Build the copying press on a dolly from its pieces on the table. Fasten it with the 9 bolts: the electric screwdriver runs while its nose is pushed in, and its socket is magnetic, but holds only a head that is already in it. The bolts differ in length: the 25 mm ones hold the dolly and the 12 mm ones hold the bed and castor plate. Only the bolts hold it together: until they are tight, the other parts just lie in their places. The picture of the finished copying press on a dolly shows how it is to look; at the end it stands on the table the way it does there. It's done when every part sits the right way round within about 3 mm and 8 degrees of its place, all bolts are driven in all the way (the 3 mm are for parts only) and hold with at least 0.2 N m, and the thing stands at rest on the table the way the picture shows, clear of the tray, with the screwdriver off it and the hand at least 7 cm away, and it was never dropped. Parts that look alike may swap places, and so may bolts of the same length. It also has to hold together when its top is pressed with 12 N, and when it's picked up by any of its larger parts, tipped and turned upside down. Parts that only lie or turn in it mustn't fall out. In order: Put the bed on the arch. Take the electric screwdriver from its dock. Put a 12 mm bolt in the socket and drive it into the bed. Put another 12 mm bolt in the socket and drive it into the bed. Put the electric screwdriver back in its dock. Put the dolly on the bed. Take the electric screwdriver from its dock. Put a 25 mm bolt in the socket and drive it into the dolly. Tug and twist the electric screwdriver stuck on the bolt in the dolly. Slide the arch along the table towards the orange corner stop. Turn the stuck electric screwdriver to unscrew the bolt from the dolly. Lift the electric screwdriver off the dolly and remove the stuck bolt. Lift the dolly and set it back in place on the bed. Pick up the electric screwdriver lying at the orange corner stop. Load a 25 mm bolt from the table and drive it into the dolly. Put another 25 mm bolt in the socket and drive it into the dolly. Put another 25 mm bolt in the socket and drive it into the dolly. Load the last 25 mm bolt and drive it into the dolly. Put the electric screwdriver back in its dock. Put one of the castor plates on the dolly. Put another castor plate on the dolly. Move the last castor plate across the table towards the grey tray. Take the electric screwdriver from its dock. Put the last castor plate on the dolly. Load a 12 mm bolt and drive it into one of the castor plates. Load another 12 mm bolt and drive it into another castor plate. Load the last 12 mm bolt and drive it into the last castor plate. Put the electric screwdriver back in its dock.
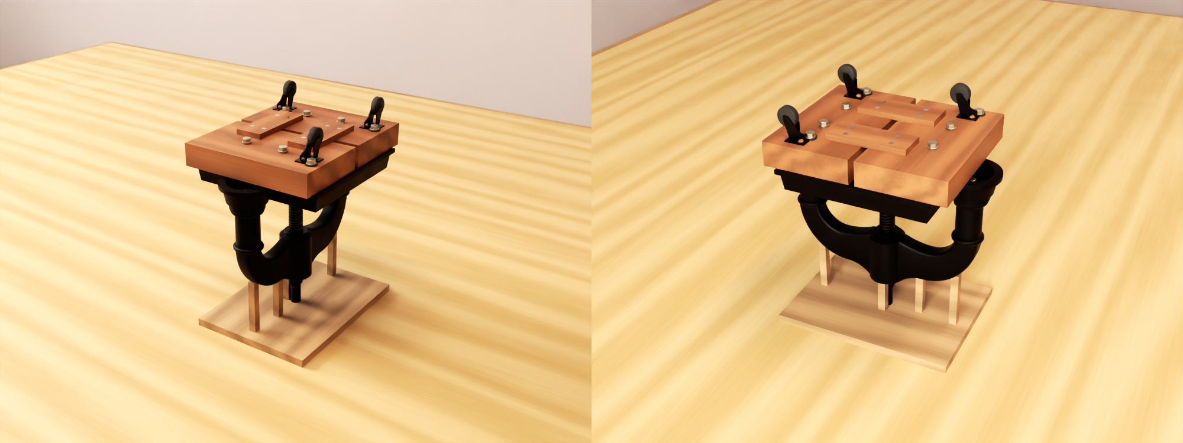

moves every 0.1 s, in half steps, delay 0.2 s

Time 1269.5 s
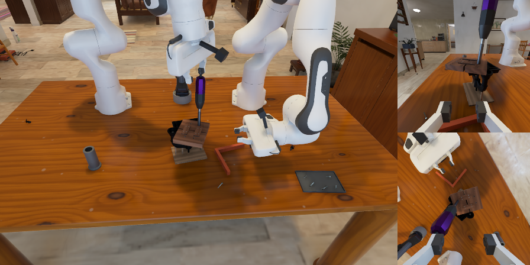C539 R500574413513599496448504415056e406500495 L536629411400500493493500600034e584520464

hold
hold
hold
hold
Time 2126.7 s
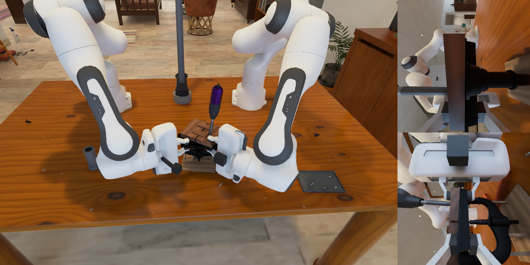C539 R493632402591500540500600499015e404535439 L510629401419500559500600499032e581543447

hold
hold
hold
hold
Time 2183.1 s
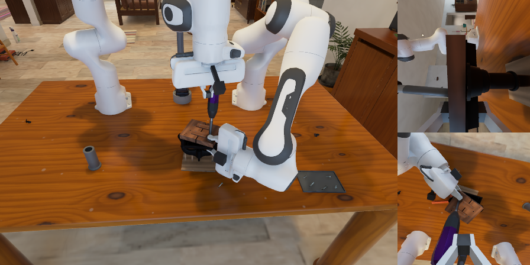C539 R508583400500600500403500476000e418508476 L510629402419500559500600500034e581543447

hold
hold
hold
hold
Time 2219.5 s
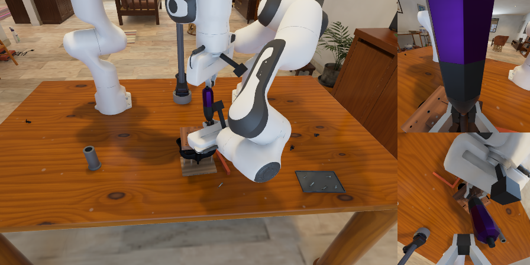C539 R511581411500600500444500417000e415505481 L510611406455515588588493547011e575540448

R494500497 L491498497499474504500
R493500499 L491498497499466504500
R493498499 L491498497499464504500
R491498497 L491498497499464504500
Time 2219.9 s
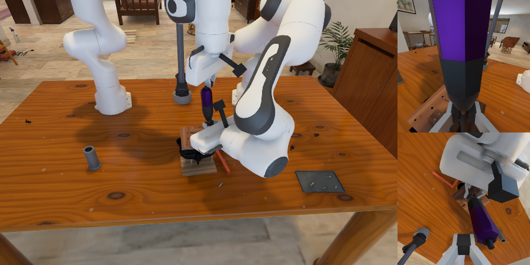C539 R510581411500600500444500417000e415505481 L509611406442515580580492559010e576536450

R491500497 L493498496499462504500
R491500497 L494498497497462503500
R493500496 L493498496497464503500
R494500494 L493498496497462503500
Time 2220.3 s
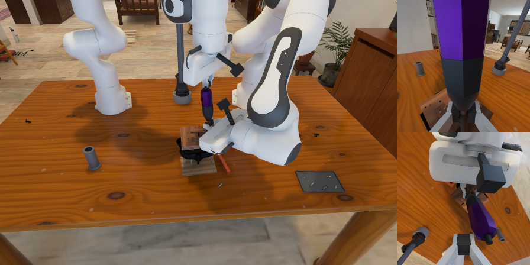C539 R508581411500600500444500417000e414505482 L509611405421515560560492580011e580525459

R493500496 L493498496499462501500
R493500496 L494498497499464501500
R493500496 L494500497499464501500
R493500496 L494500497499464501500
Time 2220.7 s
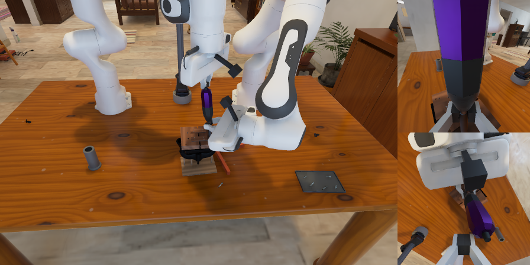C539 R506580409500600500444500417000e414504482 L508611404408515536535493593011e580518466

R493500496 L496500496499464501500
R494500494 L496500496499462501500
R497500494 L496500496499462501500
R496500493 L496500496499464501500
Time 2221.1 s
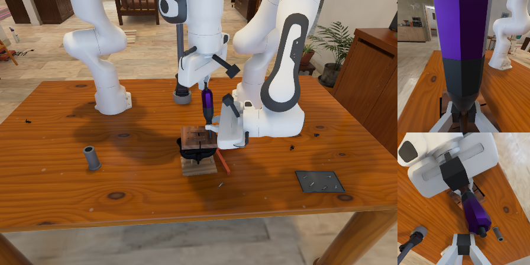C539 R505581409500600500444500417000e413504483 L508611404402515513512493599011e579513472

R496500493 L499500499500466500500
R497500492 L496500496499462501500
R497500492 L496500496499462501500
R497500492 L497500497500464500500
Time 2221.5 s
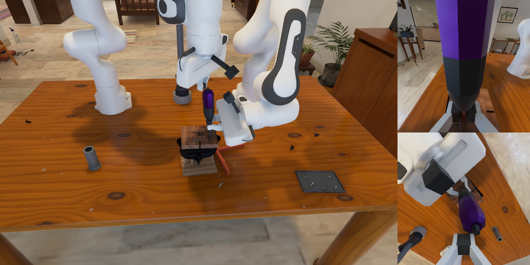C539 R504580407500600500444500417000e413504482 L508611402403514482481494598010e575507480

R497500492 L497500497500464500500
R499500493 L499500499501466501500
R499500493 L494498497500470503500
R499500496 L494498500501478501500
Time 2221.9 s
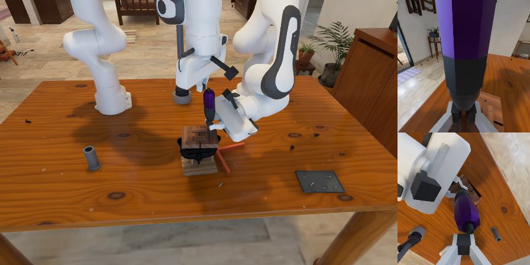C539 R504581405500600500444500417000e413505481 L509611402410515460459494591011e572505485

L494500500
L494500500
hold
hold
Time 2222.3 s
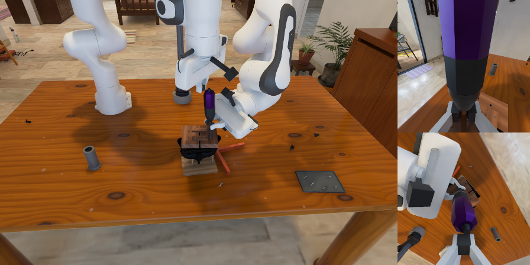C539 R504581405500600500444500417000e413505481 L509611402415515449448494585011e570503489

L493500499499500501500
hold
hold
hold
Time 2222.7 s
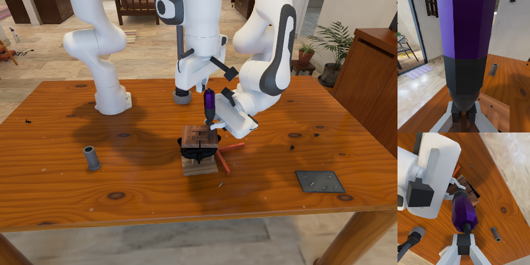C539 R504581405500600500444500417000e413505481 L509611402416515448447494585011e570503489

hold
hold
hold
hold
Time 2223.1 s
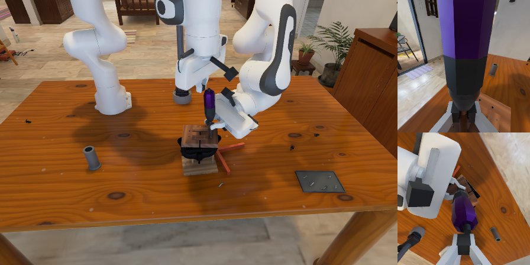C539 R504581405500600500444500417000e413505481 L509611402416515448447494585011e570503489

hold
hold
hold
hold
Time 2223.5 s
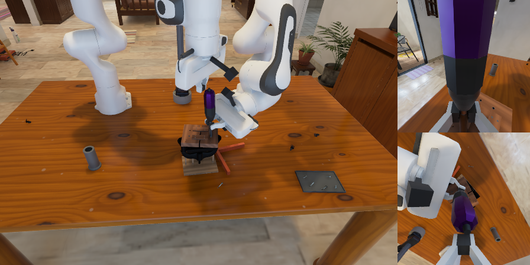C539 R504581405500600500444500417000e413505481 L510611402416515448447494585011e570503489

hold
hold
hold
hold
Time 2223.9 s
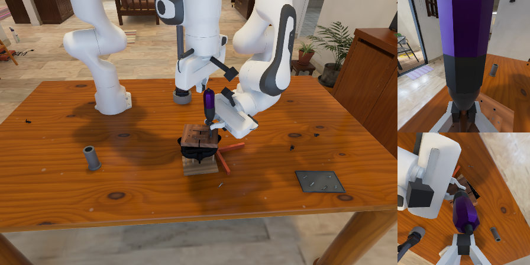C539 R504581405500600500444500417000e413505481 L509611402416515448447495585011e570503489

hold
hold
hold
hold
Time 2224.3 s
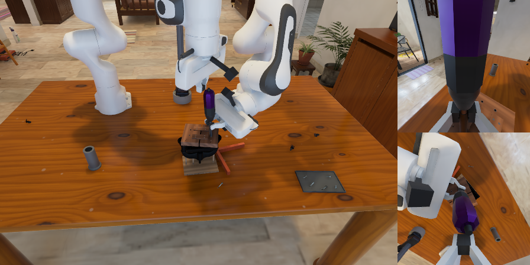C539 R504581405500600500444500417000e413505481 L510611402416515448447494585011e570503489

hold
hold
hold
hold
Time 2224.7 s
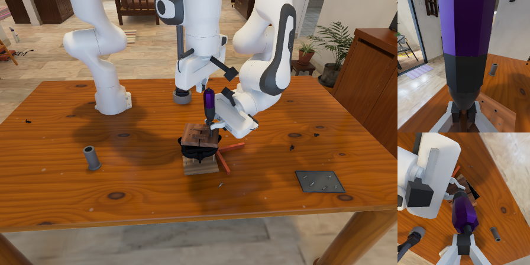C539 R504581405500600500444500417000e413505481 L510611402416515449447494585011e570503489

hold
L494500500
hold
hold
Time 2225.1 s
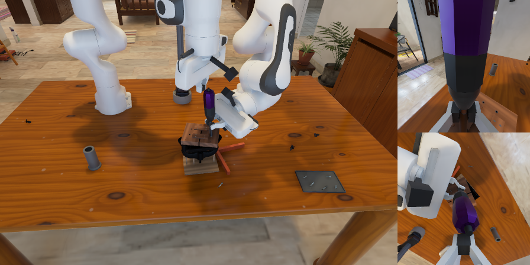C539 R504581405500600500444500417000e413505481 L510611402415515449448494585011e570503489

hold
hold
hold
hold
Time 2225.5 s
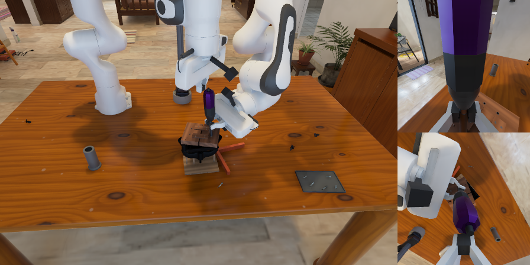C539 R504581405500600500444500417000e413505481 L510610402416515448447494585011e570503489

hold
hold
R503500500
R509500506
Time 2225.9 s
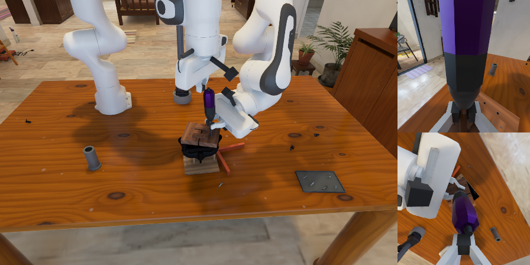C539 R504581405500600500444500417000e413505481 L510610402416515448447495585011e570503489

R510500510
R507500510
R503500506 L490502499500500503523
hold
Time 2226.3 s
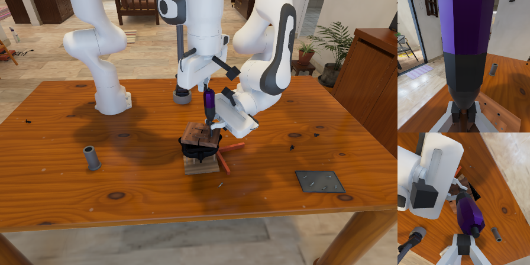C539 R505581406500600500444500417000e414505481 L510610402416515449447494585011e570503490

R501500501
hold
L500500500
hold
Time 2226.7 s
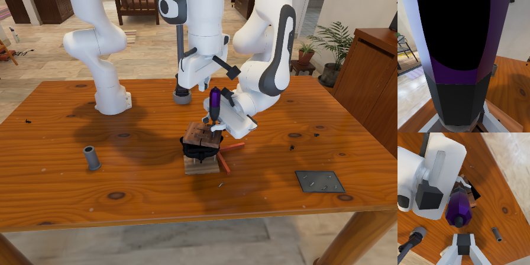C539 R505581407500600500444500417000e414505481 L508611402415514449448494585034e570504488

L501500501500504500500
L501500501500514500500
L501500501500530503500
L501498504501546504500
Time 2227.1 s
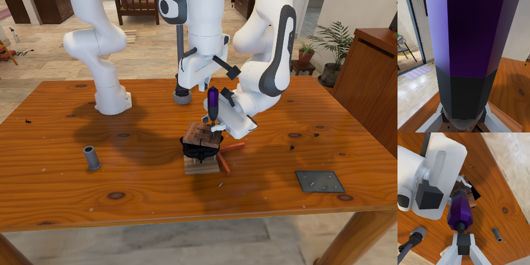C539 R505581407500600500444500417000e414505481 L509611402414514451450494586034e570504488

L503498506501558504500
L504500507501562504500
L507502507501562504500
L504500507500564503500
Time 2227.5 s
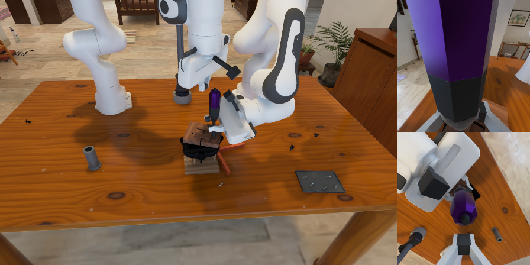C539 R505581407500600500444500417000e414505481 L509610403402512484483492598034e575507481

L501500504500564503500
L501500504501564504500
L501500504503562503500
L501500504503562503500
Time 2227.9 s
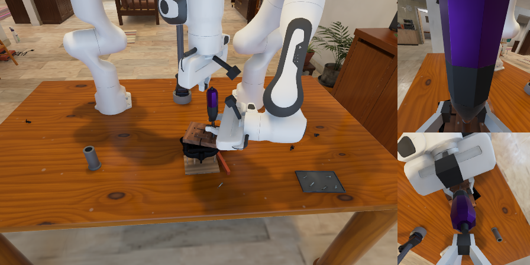C539 R505581407500600500444500417000e414505481 L509610404405510530529491595034e581516469

L500500503501562504494
L501502504503564506500
L501500504504560504500
L501500501503548503500
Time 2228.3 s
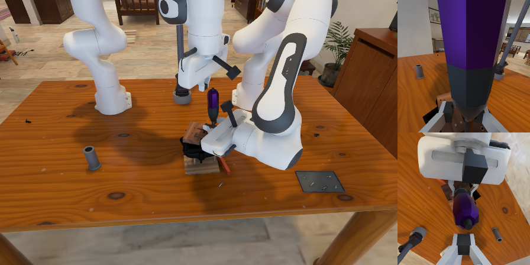C539 R505581407500600500444500417000e414505481 L510610405428507569569491572028e581529455

L501500501501532501500
L499500501501516501500
L499500501501506501472
hold
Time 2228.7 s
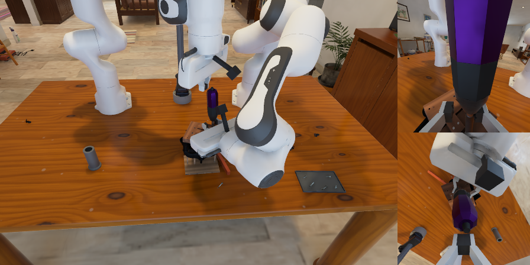C539 R505581407500600500444500417000e414505481 L511611406453505588587491548028e577543446

hold
L499500499
hold
hold
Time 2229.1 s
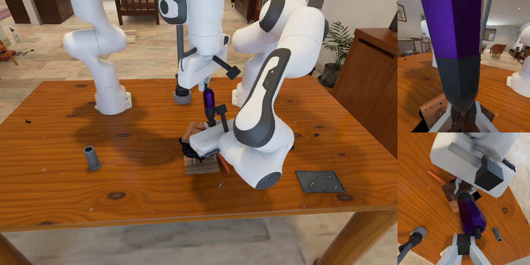C539 R505581407500600500444500417000e414505481 L511610406454504589588490546011e576544446

L493500499497496503500
R499500499 L493498499499490504500
R497500494 L491498497497480506500
R497500492 L491498497499472504500
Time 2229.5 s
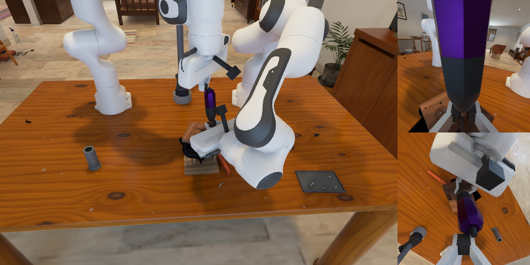C539 R505581407500600500444500417000e414505481 L511611406453505588587489547011e576544446

R499500493 L491498497499466504500
R501500493 L494500497497464503500
R501500490 L494498497497464503500
R501500490 L494498497497464503500
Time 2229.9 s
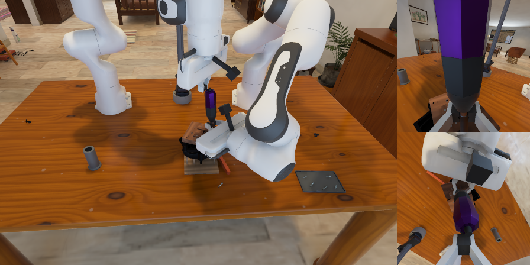C539 R505581405500600500444500417000e414505481 L511611405435504576575490565011e580537450

R500500492 L494498500499466501500
R500500492 L494498497499464501500
R501500493 L494498497500464500500
R501500493 L497498497500464500500
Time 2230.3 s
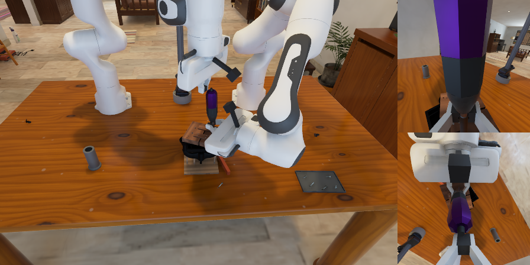C539 R505580403500600500444500417000e415506479 L510611404415504553552491585010e583526458

R503500491 L499498496499462501500
R503500491 L500498497499462499500
R504500493 L500498497499462499500
R506500494 L501498499499462499500
